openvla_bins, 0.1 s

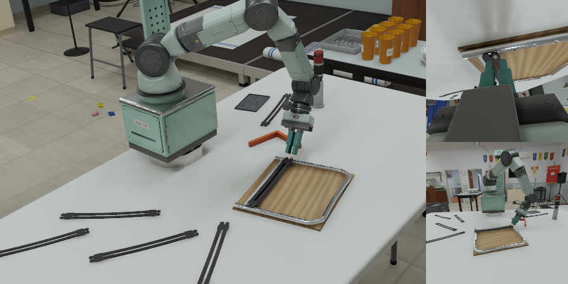R 258 27 1918, -22 97 -5, 87 17 -46, 11. Camera 1006, -8 -88 -47

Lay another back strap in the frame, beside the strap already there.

121 130 114 132 128 125 136
